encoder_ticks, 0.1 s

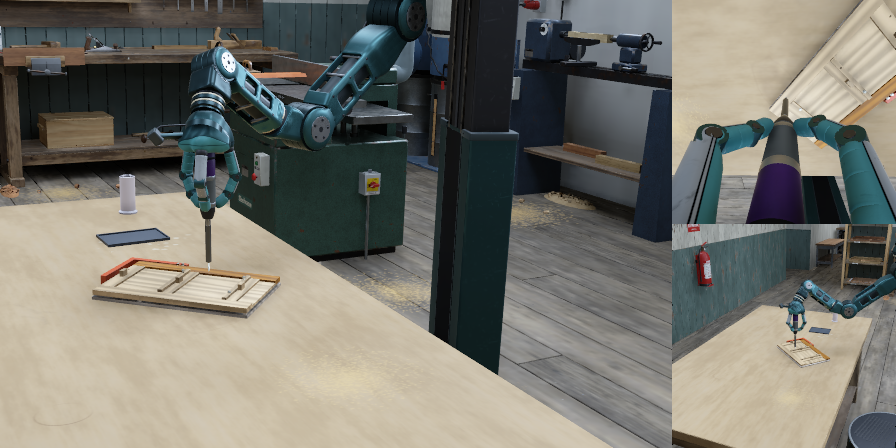R joints -36 45 81 26 -92 150, 499 368 212, -1 4 -100, -26 -97 -4, 23, tips 0 -20 151, 17 10 151, -16 10 150. Torso joints 658. Base. Camera 550 1946 593, -17 -95 -26, -99 17 3
1642,2557,2975,2345,1004,3757,23,0,-20,151,17,10,151,-16,10,150,658,0,0,2048

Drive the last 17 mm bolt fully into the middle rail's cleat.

1701,2541,2962,2346,1029,3742,8,2,4,137,-6,-14,132,-4,-7,140,658,0,0,2048
